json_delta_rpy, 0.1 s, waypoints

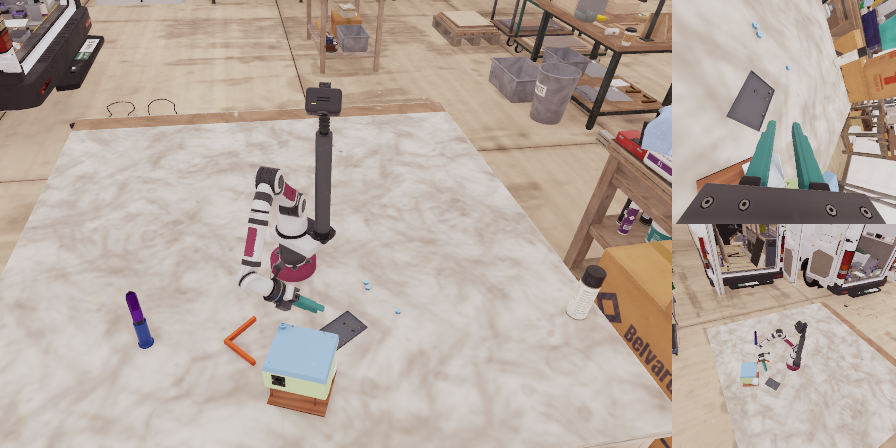R 236 283 167, -56 55 -62, -4 73 68, 23. Camera 1042 869 1292, -65 -43 -63, -57 82 3

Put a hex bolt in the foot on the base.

{"arm": {"position": {"x": -10.5, "y": 2.0, "z": -8.1}, "rotation": {"roll": 0.7, "pitch": -4.7, "yaw": 8.0}, "grip": 0.31}}
